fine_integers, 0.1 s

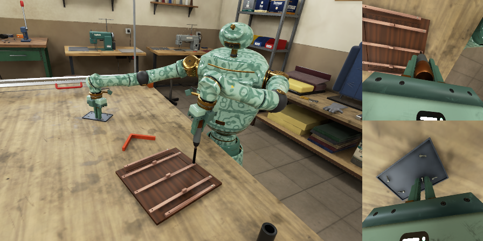R 506 -635 16, 0 0 -100, 3 100 0, 11. L 598 19 184, -10 -19 -98, -90 44 0, 30. Base. Camera 1309 275 598, -81 -38 -45, -46 89 8
50582,-63479,1608,422,31387,9,1137,59832,1884,18352,15636,-25040,1629,3028,0,0,0

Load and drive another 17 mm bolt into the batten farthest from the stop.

51180,-63431,1620,413,31369,-21,1137,59816,1894,18442,15629,-25034,1627,32,2,-2,-1
